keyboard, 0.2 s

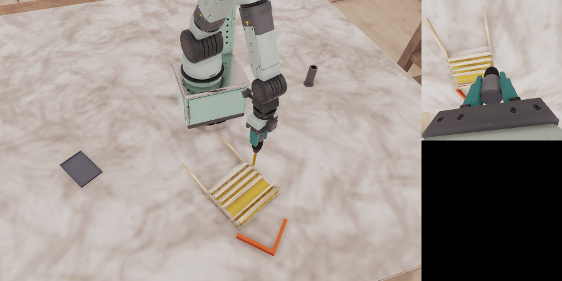R 158 798 645, -1 100 1, 73 0 69, 36. Camera 1010, 0 78 62, 100 0 0

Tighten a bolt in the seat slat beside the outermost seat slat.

> a4 f6 w4 x36
